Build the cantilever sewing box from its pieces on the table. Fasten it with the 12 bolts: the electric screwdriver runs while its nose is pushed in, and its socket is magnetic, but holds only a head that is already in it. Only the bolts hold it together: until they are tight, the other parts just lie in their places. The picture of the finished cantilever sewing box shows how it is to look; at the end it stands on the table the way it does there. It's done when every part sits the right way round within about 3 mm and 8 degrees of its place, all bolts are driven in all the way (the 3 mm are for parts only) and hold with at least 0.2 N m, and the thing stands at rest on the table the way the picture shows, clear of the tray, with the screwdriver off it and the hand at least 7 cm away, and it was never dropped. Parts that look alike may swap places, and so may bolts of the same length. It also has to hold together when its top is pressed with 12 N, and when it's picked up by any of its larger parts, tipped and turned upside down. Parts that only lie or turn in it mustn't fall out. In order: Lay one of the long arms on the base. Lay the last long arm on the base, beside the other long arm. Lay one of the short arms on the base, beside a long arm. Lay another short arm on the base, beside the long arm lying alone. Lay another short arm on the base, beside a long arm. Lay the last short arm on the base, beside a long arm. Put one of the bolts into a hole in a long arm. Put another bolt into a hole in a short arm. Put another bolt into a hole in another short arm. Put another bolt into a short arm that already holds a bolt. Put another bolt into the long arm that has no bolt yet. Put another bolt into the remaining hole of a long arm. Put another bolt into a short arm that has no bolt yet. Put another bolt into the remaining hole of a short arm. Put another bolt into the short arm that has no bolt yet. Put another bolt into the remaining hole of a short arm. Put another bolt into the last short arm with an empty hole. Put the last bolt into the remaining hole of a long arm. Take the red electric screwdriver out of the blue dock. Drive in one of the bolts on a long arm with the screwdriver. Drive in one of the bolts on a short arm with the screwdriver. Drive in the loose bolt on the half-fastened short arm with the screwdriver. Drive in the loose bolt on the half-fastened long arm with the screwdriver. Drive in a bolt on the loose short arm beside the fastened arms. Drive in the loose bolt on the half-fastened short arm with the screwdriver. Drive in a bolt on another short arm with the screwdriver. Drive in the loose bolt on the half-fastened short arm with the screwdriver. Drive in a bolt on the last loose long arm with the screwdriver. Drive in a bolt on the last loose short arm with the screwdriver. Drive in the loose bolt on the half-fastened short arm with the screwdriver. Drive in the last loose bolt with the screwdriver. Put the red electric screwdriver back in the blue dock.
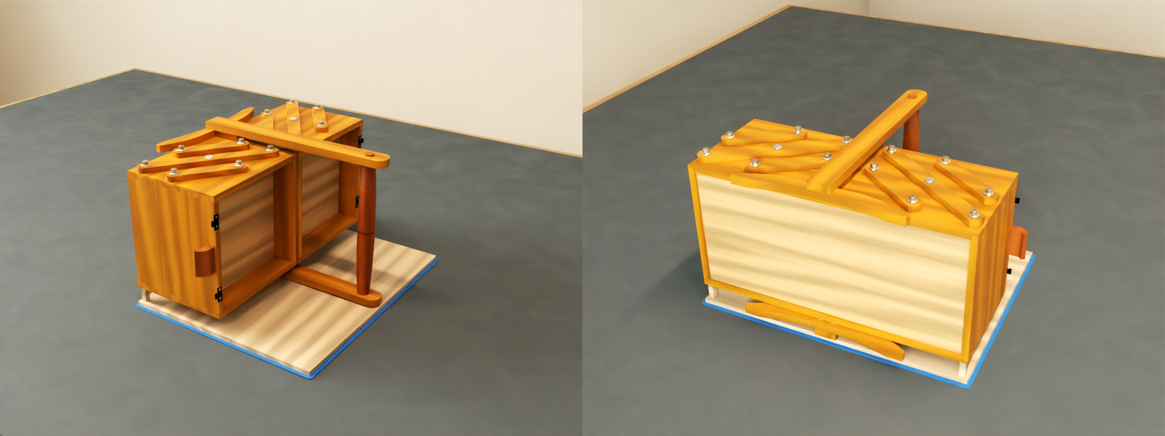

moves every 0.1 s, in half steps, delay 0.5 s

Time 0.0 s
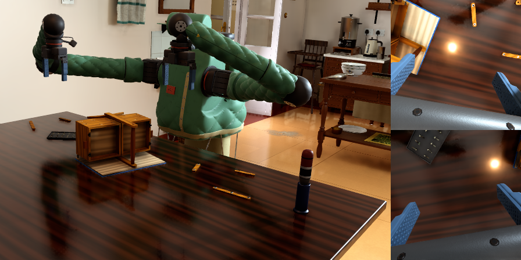C516 R356589728500600501579500439110e318587836 L485580667500600500579500439110e597580683

R500498504 L500496504
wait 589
L498498502
hold
hold
L500496504
Re502498496 Le496492497
hold
Re500494496 Le498486498
R498502502
Re500490496 Le498484496
Le500484498
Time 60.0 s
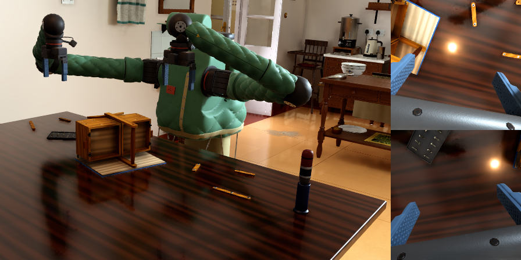C516 R356589728500600501579500439110e318587836 L485581667500600500579500439110e597580683

Re498486498 Le502480498
Re500490498 L500500504e502484498
Le500480498
R500500504e500488498 Le500480498
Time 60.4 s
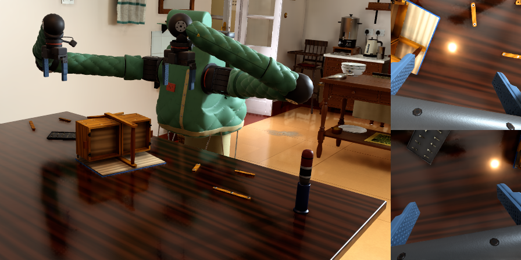C516 R356589728500600501579500439110e317585836 L485580667500600500579500439110e598577684

Re500486500 Le500476498
Re500484500 Le500474498
Re500484500 Le502474498
Re500482500 Le500474498
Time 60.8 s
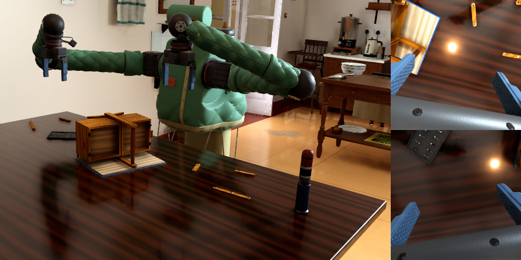C516 R356589728500600501579500439110e317581838 L485580667500600500579500439110e600573684

Re500484498 Le500472498
Re502482498 L500498502e500470498
Re502480498 Le500470498
Re502480500 Le498470498
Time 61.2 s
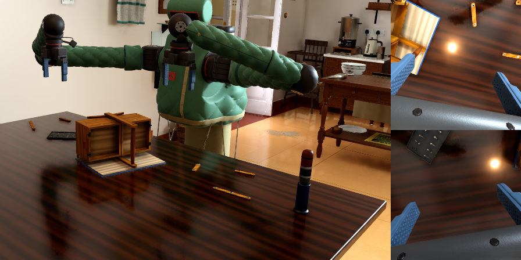C516 R356589728500600501579500439110e316578839 L485581667500600500579500439110e602567685

Re502480500 Le498468498
Re502480500 Le498468498
Re502478498 Le498468498
Re502478498 Le496470497
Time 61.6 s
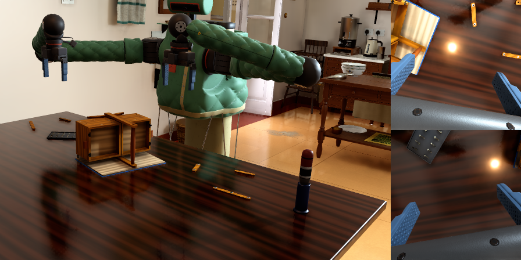C516 R356589728500600501579500439110e315573841 L485581666501600500579500439110e604561686

Re504480498 Le496470497
Re504478498 Le496468497
Re504480498 Le494468497
Re504480498 Le493470495
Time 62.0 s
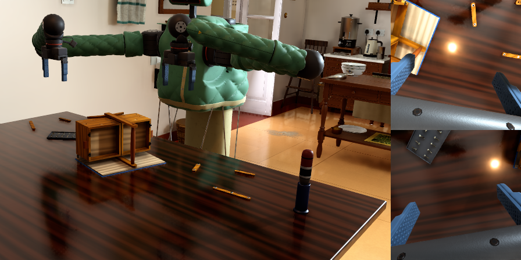C516 R356589728500600501579500439110e315567843 L485581667500600500579500439110e606554687

Re505482495 Le493472495
Re505482495 Le491472495
Re505484495 Le491476495
R500496502e505484495 Le491476495
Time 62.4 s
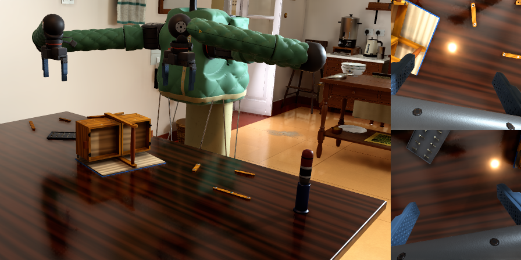C516 R356589728500600501579500439110e315562844 L485581667500600500579500439110e608547687

L500494504e491478495
Re503486494 Le489480495
Le489482493
Re503486494 Le489482493
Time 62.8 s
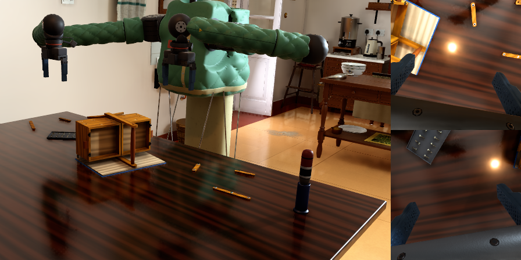C516 R356589728500600501579500439110e315557845 L485581667501600500579500439110e609540688

R500496504
Re505486493 Le489484493
hold
Le487488493
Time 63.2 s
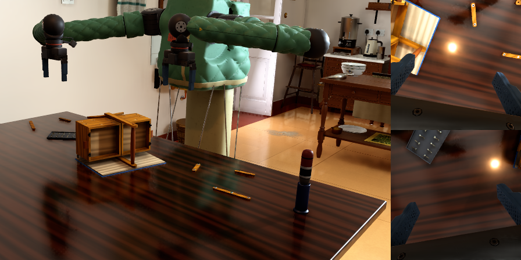C516 R356590728500600501579500439110e316553846 L485581667500600500579500439110e609534688

hold
hold
hold
hold
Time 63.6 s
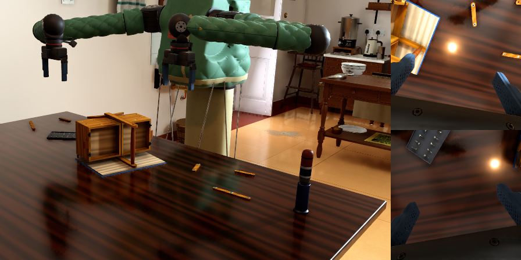C516 R356590728500600501579500439110e316550847 L485581667500600500579500439110e610531688

hold
hold
hold
hold
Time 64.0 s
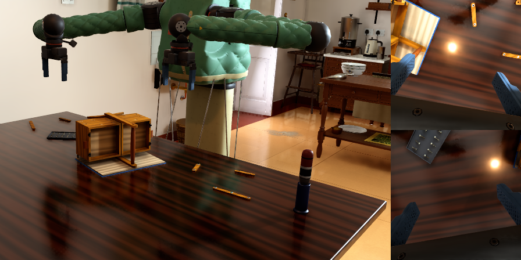C516 R356589728500600501579500439110e316549847 L485581667500600500579500439110e610529688

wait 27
R497490506 L502490500
R492476513 L511478491
R479476529500506500500 L523484477500492500500e504492503
R464498553500518500500e491500545 L540516461500480500500
R454522568500532500487 L550548450498466500480e520508514
R452540572500546500500e492528567 L554566445500454500500
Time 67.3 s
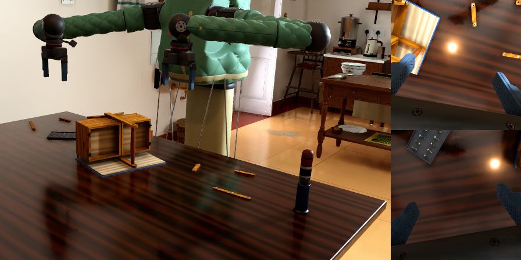C516 R356589728500600501579500439110e316549847 L485581667500600500579500439110e610529688

R455536562498554500473 L548560446500448500463e513510508
R457550562500556500500 L550568450500446498500
R457544558500558500482 L548562450498446500482
R457548560500558500500 L547568454498446500500
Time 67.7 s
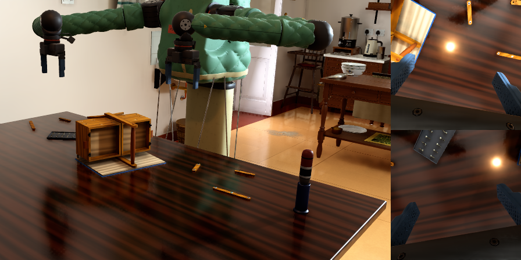C516 R352586733500600501576500435110e314546854 L490580661500600500583500444110e613528691

R457548560500556500486 L547568452498444500484
R459548557500556500500 L545564454498446500500
R459550557500556500486 L543566455500446500495
R457550560500556500500 L545570452500444500500
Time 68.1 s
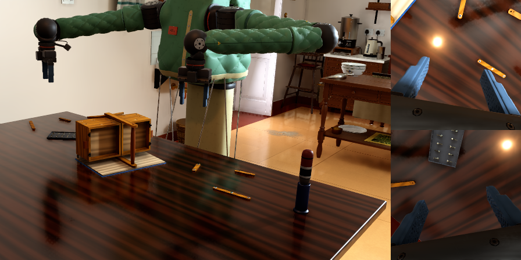C516 R342596747500600500547500411083e313550870 L501594649501600500598500478073e619530695

R457554560500558500493 L545574452498444498500
R458554555500558500500 L545574454498446498500e483516490
R460554553500556500500 L541574457498448500500
R460556553498556500500 L541578457498446500500
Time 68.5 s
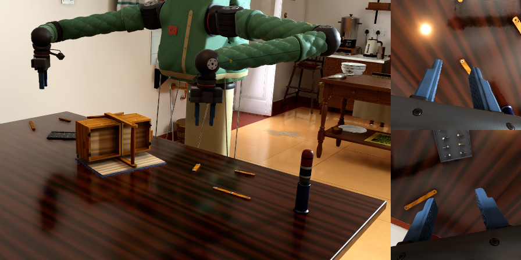C516 R333606759500600500506500400055e313553884 L511609639500600500598500518039e622533697

R460558555498558502500 L538580463500452500500
R460556555500558502500 L532574468500466500500
R462558555500556500500 L523564475498482500500
R464560551500552500500 L512548484498492500500e474518483
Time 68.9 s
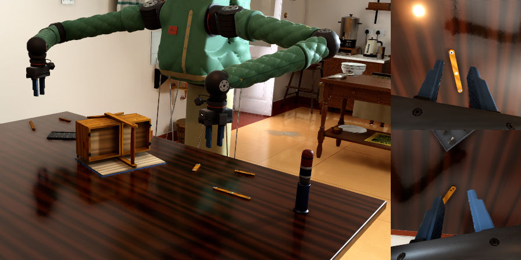C516 R324618770501600500464501407034e315555897 L520626629501600501583499556034e622536697

R466564550500546500500e507512521 L505532493498498500500
R473560542498530500500 L500510498
R476552533498516500500
R485548524500508500500
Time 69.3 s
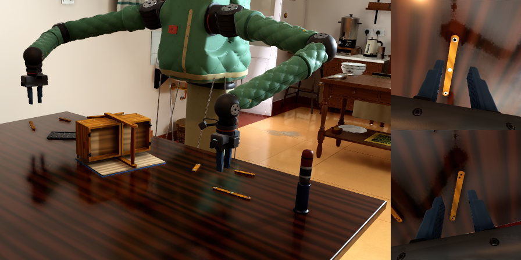C516 R316630781500600500429500430034e317556907 L528643620501600501560499580034e619541696

R493530511
R497512504
R498500502
hold
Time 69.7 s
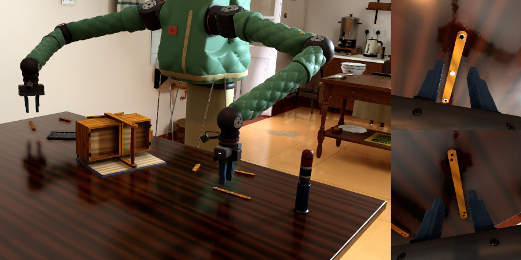C516 R309644791500600500410500456034e319558914 L530651618500600500557500582034e617542694

hold
hold
hold
hold
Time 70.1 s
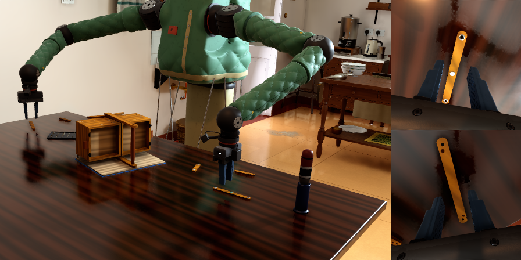C516 R307651794501600500409500459034e319559915 L530651618500600500557500582034e616543694

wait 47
L500498502500500500493
L502508502
L502522502500500500491
L502532502
L500532502
L500524502
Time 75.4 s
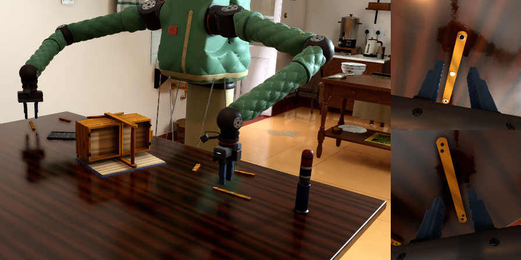C516 R307651794500600500409500459034e319559915 L530651618500600500557500582034e616543694

L500516504
L502508504
hold
hold
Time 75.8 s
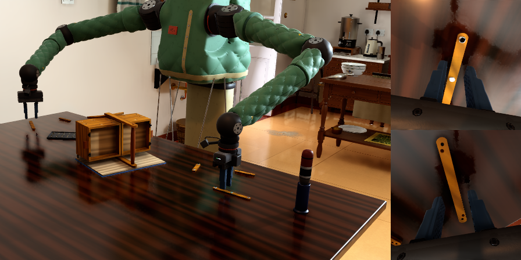C516 R306651794500600500409500459034e319559915 L530657618500600501557499582025e615544693

L498496500500498500475
hold
L500496502
hold
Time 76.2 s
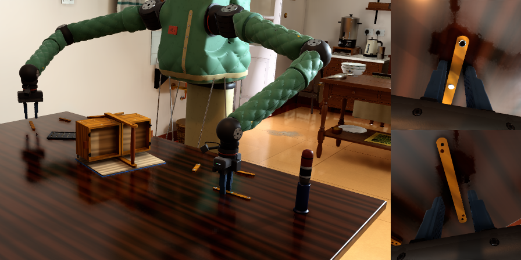C516 R307651794500600500409500459034e319559915 L531660618500600500557499582025e614546693

hold
hold
hold
hold
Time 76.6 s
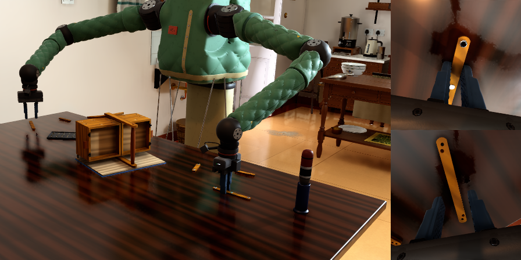C516 R306651794500600500409500459034e319559915 L530660618500600501557499582014e614546693

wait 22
L497492504
L491474511
L481454522500502500500
L463440541500506500500
L448436555500512500500
L437438562500520500500
L430442567500528500500
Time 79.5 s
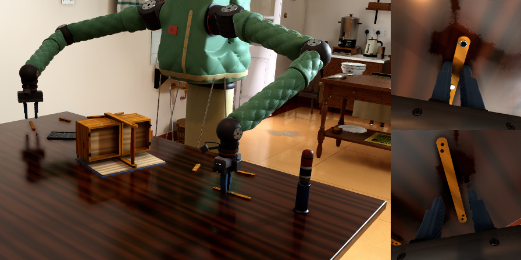C516 R307651794500600500409500459034e319559915 L530660618500600501557499582013e614546693

L428448571500532500500e478494485
L432452573500532500500
L430452575502532500500
L432454575502532500500
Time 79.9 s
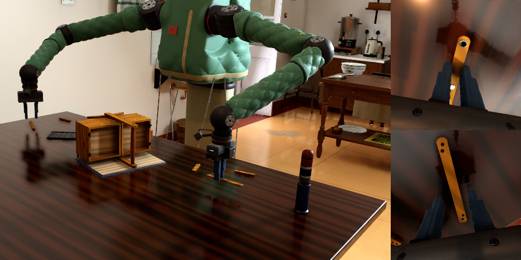C516 R307651794500600500409500459034e319559915 L523649625500600500560500580013e617543694

L430454575500534500500
L430456573500532500500e459500475
L430460573502532500500
L428460573502532500500
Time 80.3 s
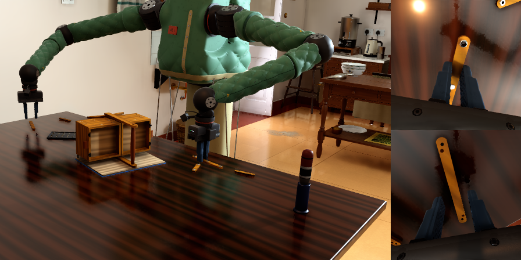C516 R306651794500600500409500459034e319559915 L508638640500600499576500565013e615541693

L429464575500532500500
L427464577500534500500e438504469
L429466579500534500500
L433466577500532500500
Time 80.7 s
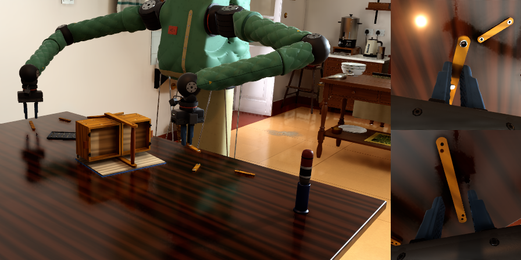C516 R306651794500600500409500459034e319559915 L494629655501600499589500545013e610541690

L433468577500532500500e428506470
L430472575500532500500
L427474579502534502500
L427478579502532502500e408508473
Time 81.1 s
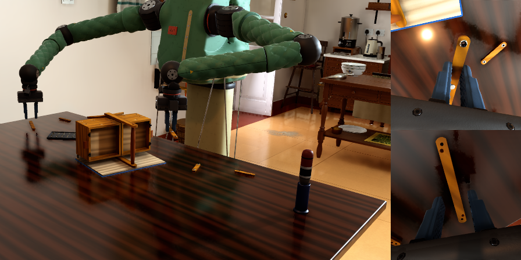C516 R306651794500600500409500459034e319559915 L478622671501600499598499522013e601541685

L425480582500528500500
L429486579500522500500
L436496574500516500500
L451508558e422516489
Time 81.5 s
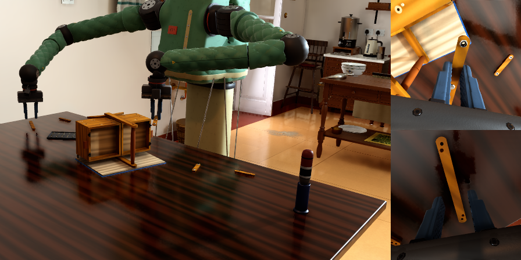C516 R306651794500600500409500459034e319559915 L463616686501600499600499498013e587542679

L470520538500504502500
L484522520
L497516508
L500502502
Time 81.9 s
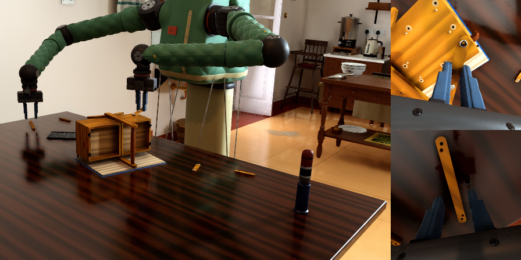C516 R306651794501600500409500459034e319559915 L447612703501600499597499478013e569543674

hold
hold
hold
hold
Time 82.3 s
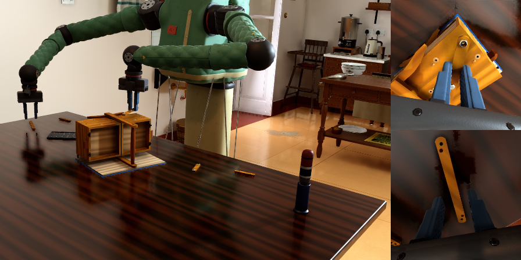C516 R306651794501600500409500459034e319559915 L439616712500600499596499473013e558547673

hold
hold
hold
hold
hold
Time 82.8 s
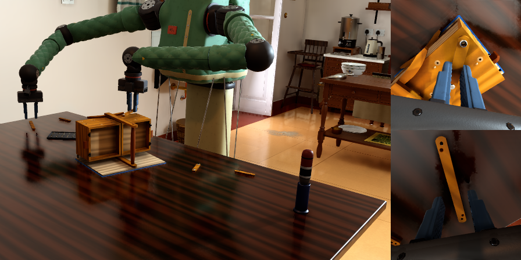C516 R306651794501600500409500459034e319559915 L439616712500600499596500473013e557547673

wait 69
L504502500
L506506497502498500500
L506508497
L504508498
L504508500
L504508500
L502506500
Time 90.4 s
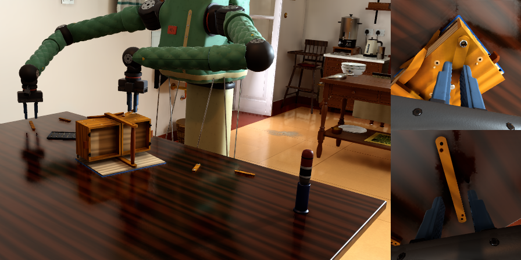C516 R306651794501600500409500459034e319559915 L439617712500600499596500473013e558547673

L502504500
L502504500
hold
L502500500
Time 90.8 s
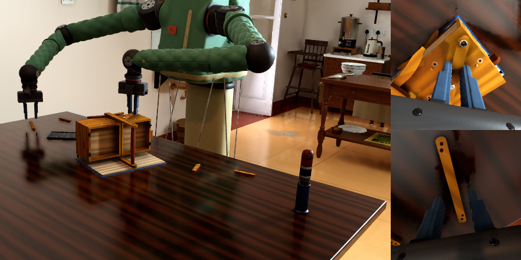C516 R306651794501600500409500459034e319559915 L439619712500600500597500474013e558548673

L504500500
L504500502
L504500503
L502500502
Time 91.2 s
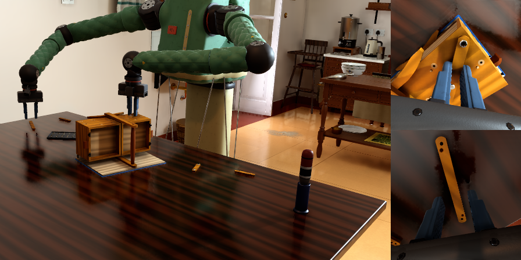C516 R306651794501600500409500459034e319559915 L439621711500600500597500474013e558549673

hold
L500500500
hold
L502500500500500500500
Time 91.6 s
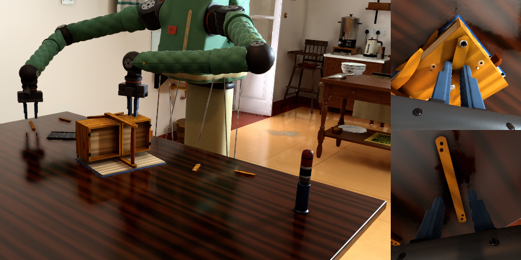C516 R306651794501600500409500459034e319559915 L439621711500600500597500474013e558549674

hold
hold
hold
hold
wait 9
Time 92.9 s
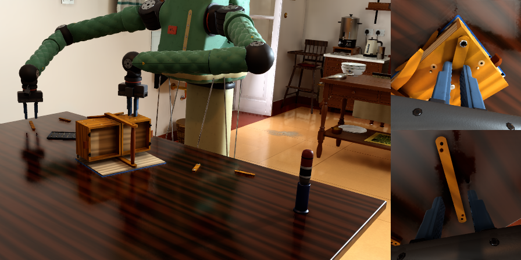C516 R306651794501600500409500459034e319559915 L439621711501600500597499474013e558549674

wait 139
R504508500500500500491
R507530495
R509542495500498500500
R508538497
R504524500
hold
hold
R502498502500500500475
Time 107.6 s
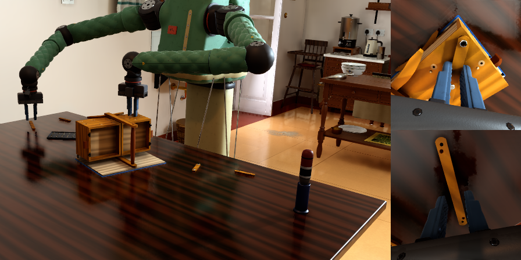C516 R307654794501600500409500459025e320561914 L439621711501600500597499474013e558550674

hold
hold
R504498500
hold
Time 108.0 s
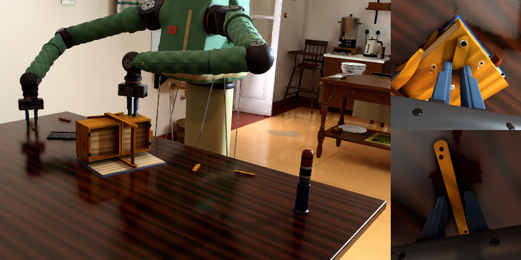C516 R307660793501600500409501458025e320563913 L439621711501600500597499474013e558549674

hold
hold
hold
hold
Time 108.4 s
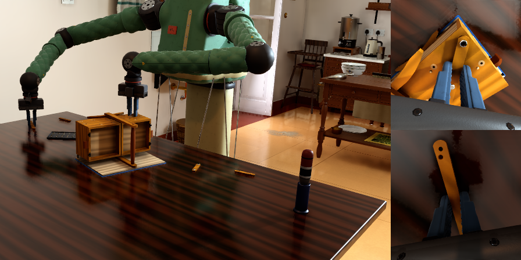C516 R307660793501600500409500458013e320563913 L439621711501600500597499474013e558550674

R504498502500500500500
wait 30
L504500502498500500515
L504500502498500500507
hold
hold
L502500500
hold
R504492498 L500496500
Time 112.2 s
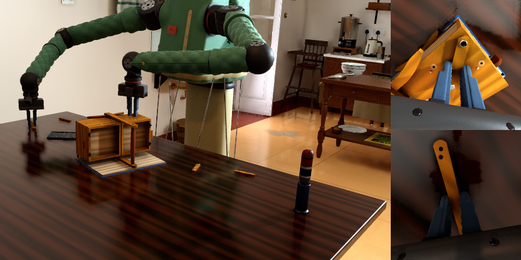C516 R307660793500600500409500458013e320563913 L439621711501600500597499474015e558549674

R511472493 L496476500502500502500
R520450483498498500500 L486454504506500503500
R535430470492494497500 L470442504522502511500e494488497
R549422456483490492500 L454442504537502520503
R558418449470484485500 L444444503550500526500
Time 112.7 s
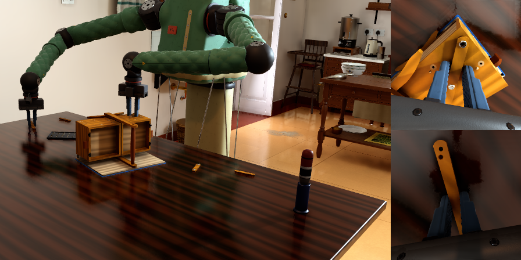C516 R307660793500600500409500458013e320563913 L439621711501600500597499474020e558549674

R560422446462478482500e500484514 L442448503556500529506
R560428446458476483500 L442454503556502531500
R560428442454476485500 L438452503556502533503
R560432444454478485500 L436456508556500531500
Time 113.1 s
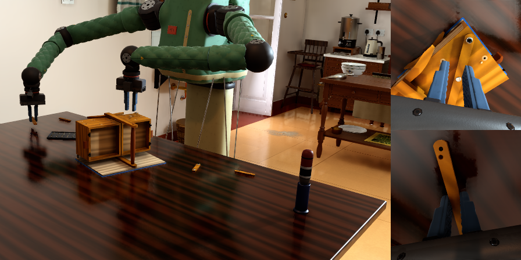C516 R311652790501600497410500457013e319561913 L435614712497600507596504474020e558547673

R560432444452478488500 L435456510558500531504
R562436442450480490500 L434458508556500531500
R563436438450480490500 L434458506556500533503e451584524
R563440436451482492500 L435458510556500533500
